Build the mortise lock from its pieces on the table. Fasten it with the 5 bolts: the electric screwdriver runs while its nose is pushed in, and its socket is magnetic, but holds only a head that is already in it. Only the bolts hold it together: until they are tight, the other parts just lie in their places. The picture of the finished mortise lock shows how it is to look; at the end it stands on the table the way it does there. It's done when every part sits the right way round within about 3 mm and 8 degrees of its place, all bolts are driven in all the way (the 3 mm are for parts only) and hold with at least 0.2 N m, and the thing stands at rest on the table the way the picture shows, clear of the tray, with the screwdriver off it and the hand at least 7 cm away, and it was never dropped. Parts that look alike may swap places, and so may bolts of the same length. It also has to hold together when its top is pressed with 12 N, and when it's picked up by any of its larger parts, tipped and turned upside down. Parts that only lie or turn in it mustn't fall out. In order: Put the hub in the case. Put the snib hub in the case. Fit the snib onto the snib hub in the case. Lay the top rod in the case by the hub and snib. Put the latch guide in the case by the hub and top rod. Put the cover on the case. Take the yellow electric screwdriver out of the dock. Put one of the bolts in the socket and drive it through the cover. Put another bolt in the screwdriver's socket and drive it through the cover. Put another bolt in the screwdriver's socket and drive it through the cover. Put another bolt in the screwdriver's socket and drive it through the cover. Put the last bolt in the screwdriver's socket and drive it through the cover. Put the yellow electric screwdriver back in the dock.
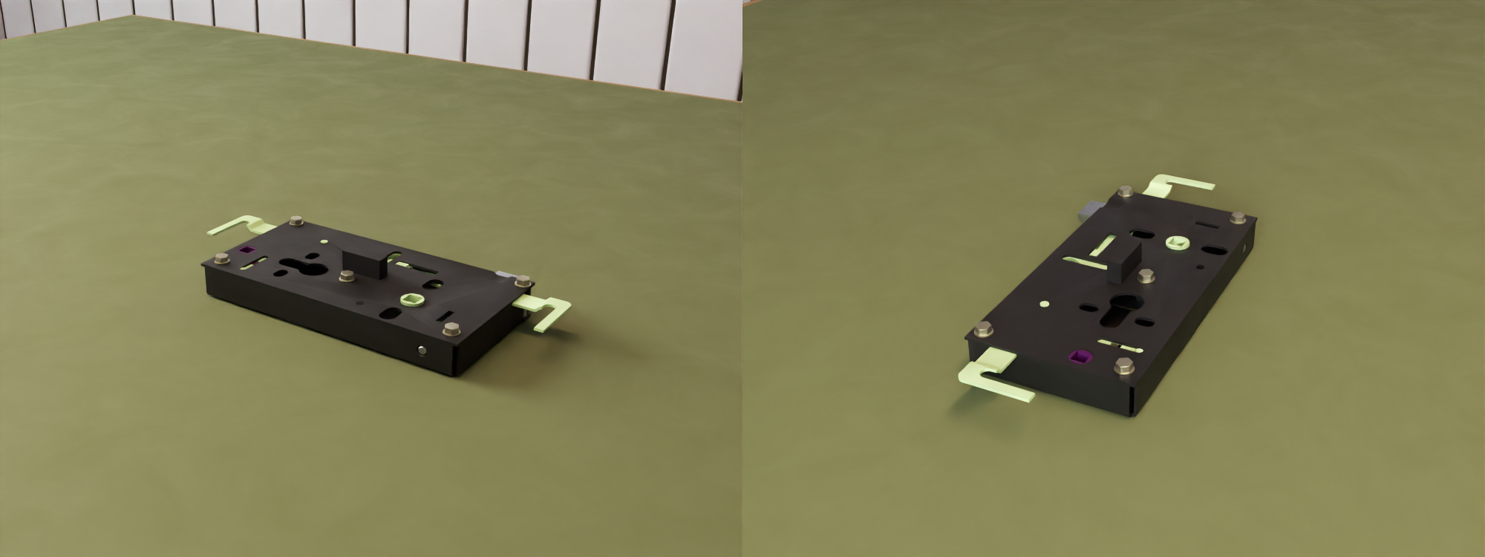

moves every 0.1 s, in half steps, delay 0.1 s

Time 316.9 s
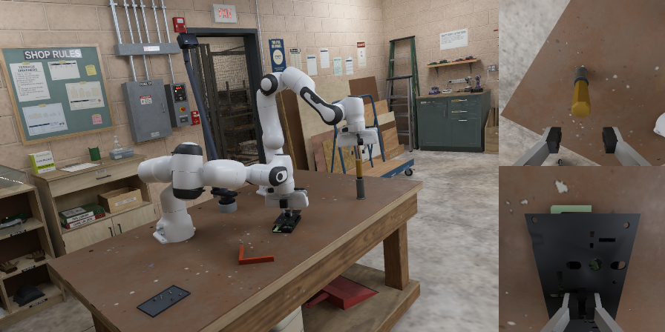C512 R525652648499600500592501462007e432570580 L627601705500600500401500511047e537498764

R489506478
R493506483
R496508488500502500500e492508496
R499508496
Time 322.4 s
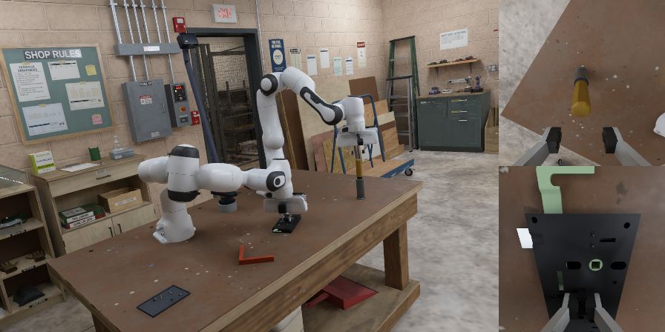C512 R523656643500600500592500461007e428571578 L627601705500600500401500511047e537498764

R500500500501500504500
R500500500501500504500
R500498500501500504500
R500498500502500506500
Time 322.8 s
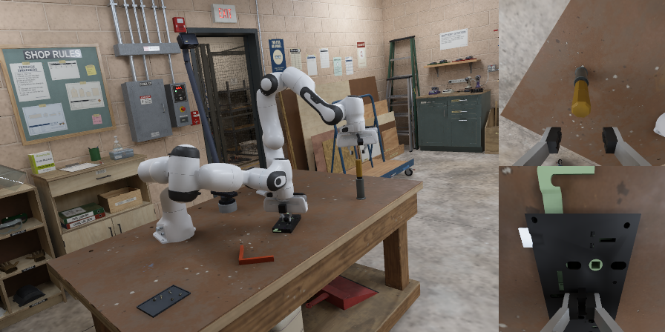C512 R523656643498600501592502461007e429571578 L627601705500600500401500511047e537498764

R500498500
R500498500500498503500
hold
R500500500500500500500
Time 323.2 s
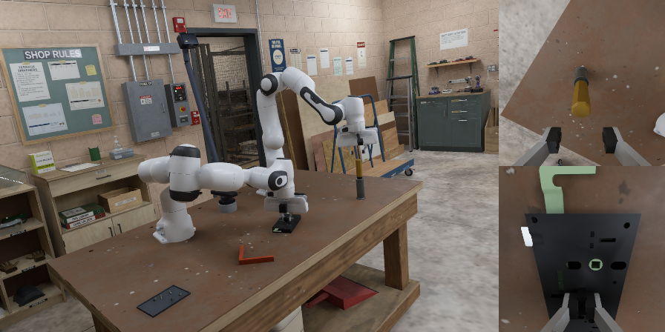C512 R523655643495600501592505462007e430571579 L627601705500600500401500511047e537498764

R500502500500500497500
R500502500499500496500
R500502500497500495500
R500502500497500495500
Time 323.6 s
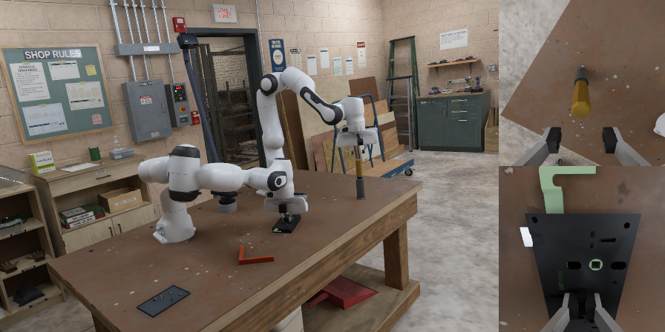C512 R523656643498600500592502462007e429571578 L627601705500600500401500511047e537498764

hold
R500502500500500497500
hold
R500502500500502500500
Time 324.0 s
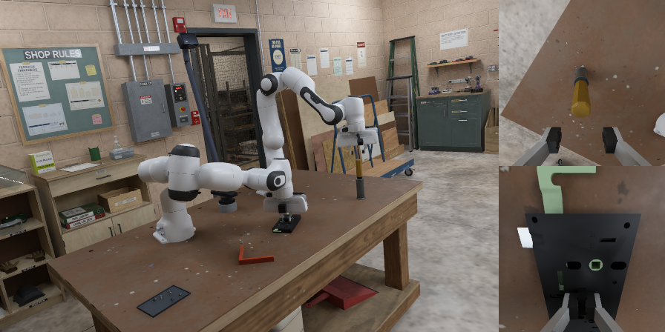C512 R523656643500600499592500462007e428570578 L627601705500600500401500511047e537498764

hold
R500502500502502499500
hold
R500500500500500500500
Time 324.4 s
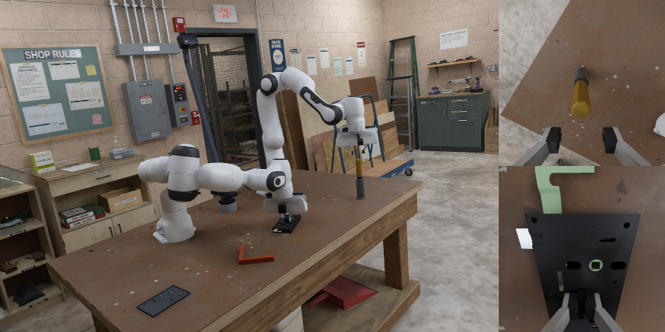C512 R523656643500600500592500461007e428570578 L627601705500600500401500511047e537498764

hold
hold
hold
hold
hold
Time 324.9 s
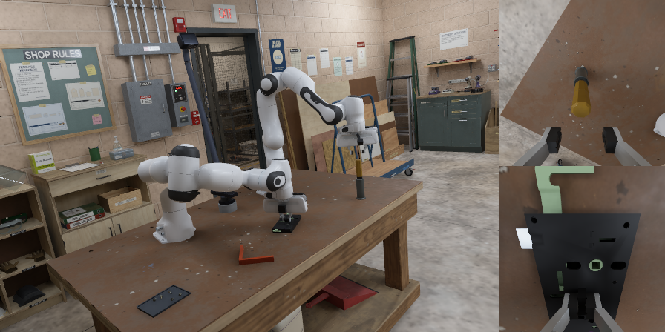C512 R523656643500600500592500461007e428570578 L627601705500600500401500511047e537498764

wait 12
R497498500500498500500
hold
R500498497
hold
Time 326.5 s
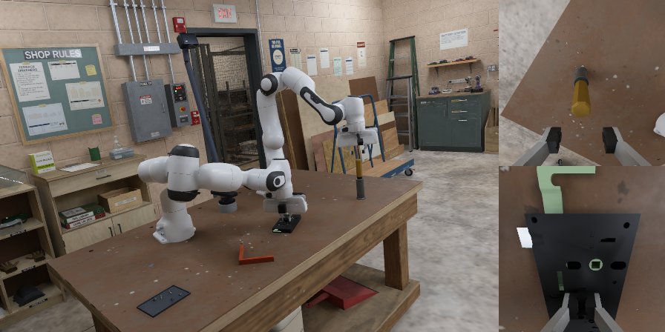C512 R523656643500600500592500462007e428570578 L627601705500600500401500511047e537498764

R502500499
R501500502498502501500
R500500503
R501498502500502500500
hold
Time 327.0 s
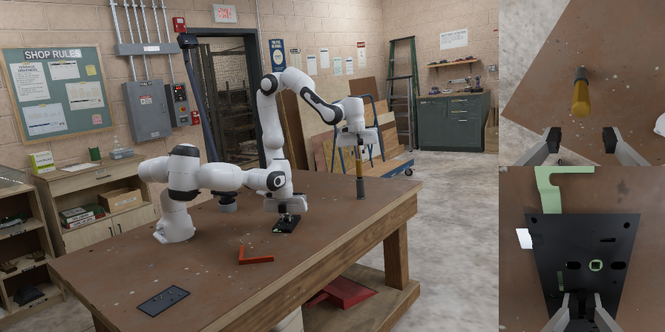C512 R523656643499600499592500461007e429570578 L627601705500600500401500511047e537498764

R502500499
R503500498
R500500497500498500500
hold
R499498498
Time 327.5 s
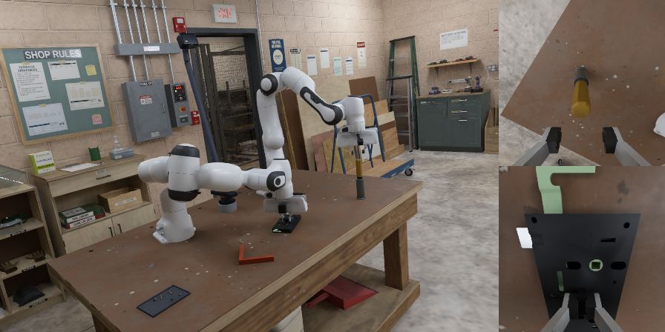C512 R523656643499600500592500462007e429570578 L627601705500600500401500511047e537498764

R498498501
R501500502
R503500500
hold
hold
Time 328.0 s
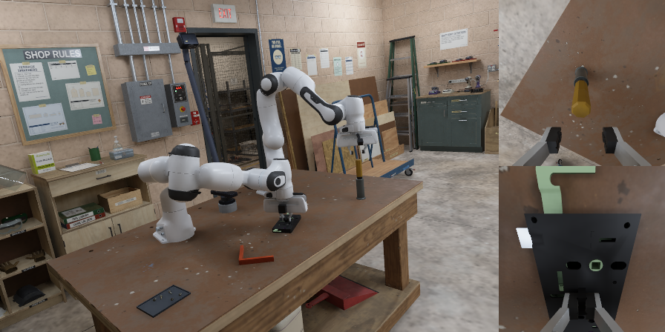C512 R523656643499600500592500462007e429570578 L627601705500600500401500511047e537498764

R500498500e498508497
hold
hold
hold
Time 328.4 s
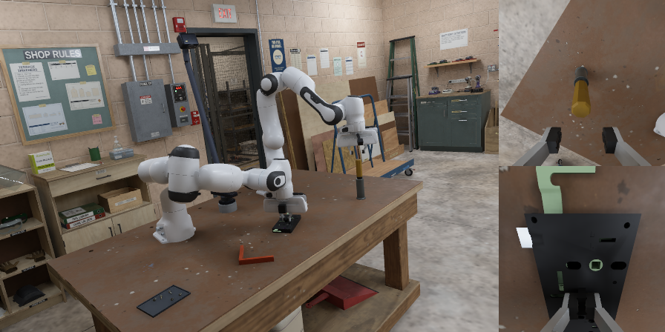C512 R523656643499600499592500462007e428571578 L627601705500600500401500511047e537498764

hold
hold
hold
hold
hold
R500500500
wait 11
R500500500500500500509
hold
hold
hold
hold
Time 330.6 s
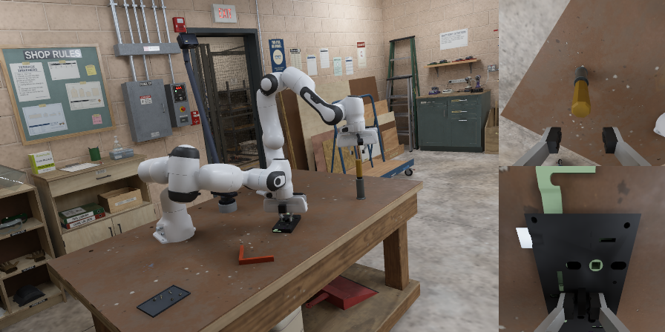C512 R523656643500600499592500462016e428571578 L627601705500600500401500511047e537498764

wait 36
R500498500
R500494500
R500486500
R500480500
R494472495500506500500
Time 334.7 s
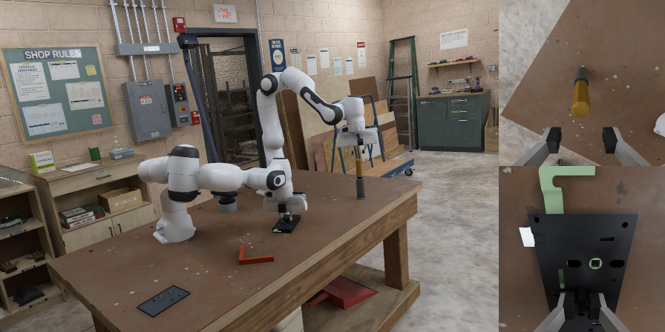C512 R523654643500600499592500462016e428571578 L627601705500600500401500511047e537498764

R485464486500512500497
R474458474500522500507
R462456463500530500500 L500500500
R448454451500542500500e423474481
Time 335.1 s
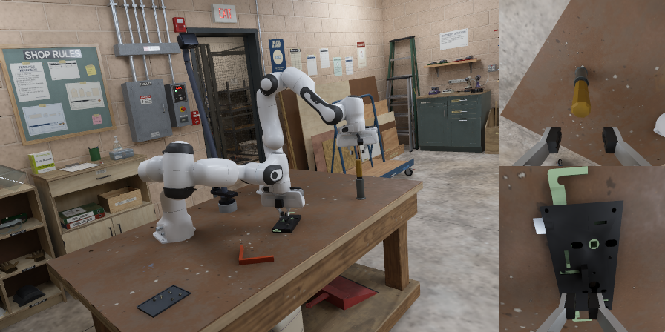C512 R519646639500600499587500451013e420564575 L627601705500600500401500511047e537498764

R439454440501550502500
R431454433501556502500
R429456430500558500500e391472494
R426458430500558500500
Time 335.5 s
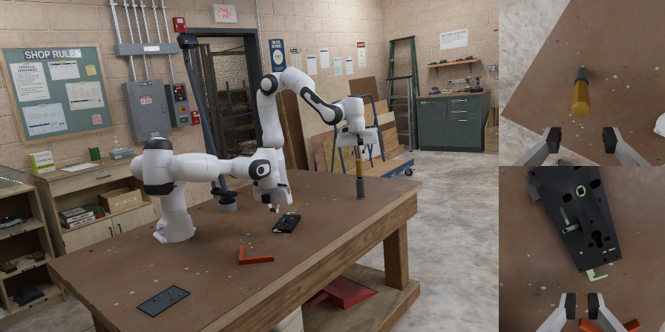C512 R505636627500600499562499422013e398558573 L627601705499600500401499511047e537498764

R425460428501558502500e388478510
R425464428501558502500
R427468427501560502500e394486526
R428470429501560502500
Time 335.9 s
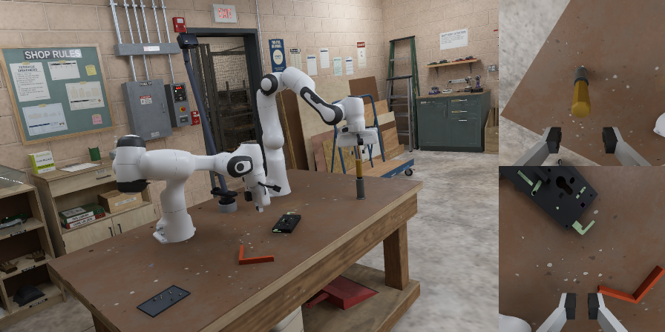C512 R489628612501600500523499403013e374554576 L627601705499600500401499511047e537498764

R428472429501560502500e401490540
R425476428501558502500
R425480428501558502500e411496550
R432482435500554503500
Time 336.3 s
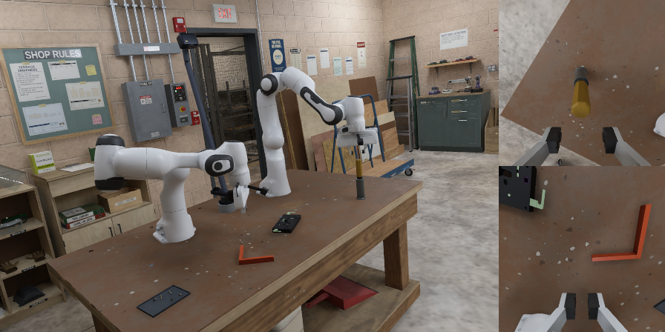C512 R476623599501600500485500401013e358552583 L627601705499600500401499511047e537498764

R443486447501546502500e444498542
R460490460500532500500
R473494472500522500500
R485498486498512501500
